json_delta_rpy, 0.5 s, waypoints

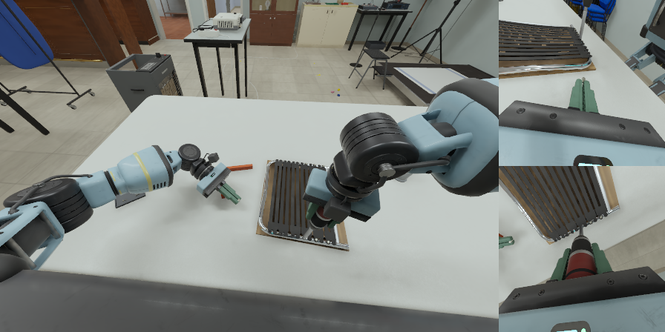R 363 -140 171, -4 1 -100, -33 -94 0, 37. L 460 72 47, -45 -80 -40, -87 49 0, 2. Base. Head 5 50. Camera 196 7 531, 65 5 -76, 8 -100 0

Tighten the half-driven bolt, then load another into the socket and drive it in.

{"right": {"position": {"x": -0.1, "y": 0.2, "z": 2.5}, "rotation": {"roll": -0.1, "pitch": -0.2, "yaw": 0.0}, "grip": 0.23}, "left": {"position": {"x": 0.2, "y": -0.1, "z": -0.1}, "grip": 0.00}, "base": {"forward": 0.1, "left": -0.1, "turn_left": 0.0}}
